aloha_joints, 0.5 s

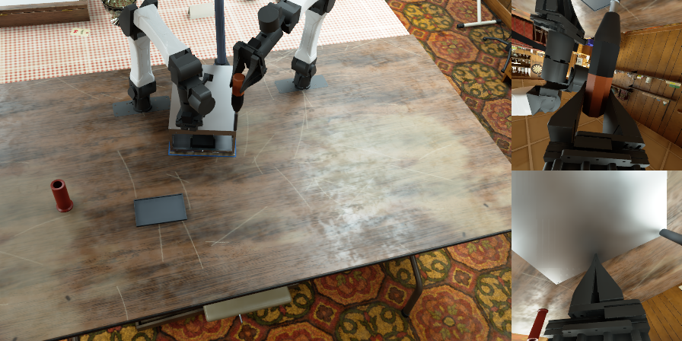R joints 22 2 100 71 86 51, 303 -151 893, 7 11 -99, 48 87 13, 0. L joints 49 -4 93 22 86 -1, 349 -53 1067, 56 -75 -35, 80 60 0, 34. Camera 1401 -410 2071, -58 25 -78, 29 95 9
[0.863, -0.077, 1.628, 0.378, 1.509, -0.020, 0.45, 0.382, 0.036, 1.749, 1.245, 1.493, 0.889, 0.00]

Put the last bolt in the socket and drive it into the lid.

[0.863, -0.077, 1.628, 0.378, 1.509, -0.020, 0.31, 0.382, 0.036, 1.749, 1.245, 1.493, 0.889, 0.00]
